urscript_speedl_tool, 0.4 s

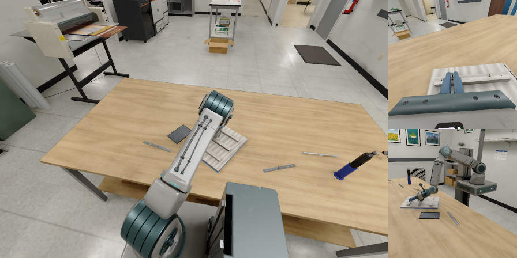R 169 734 708, 61 43 66, 73 1 -68, 6. Base. Head -80 47. Camera 787, 0 73 68, 100 0 0

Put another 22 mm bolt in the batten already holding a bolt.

speedl(in_tool([0.005, -0.002, 0.000, 0.00, 0.00, 0.00]), a=5)
rq_move(255)
set_base([0.000, 0.000, 0.000])
set_head([0.00, 0.00])
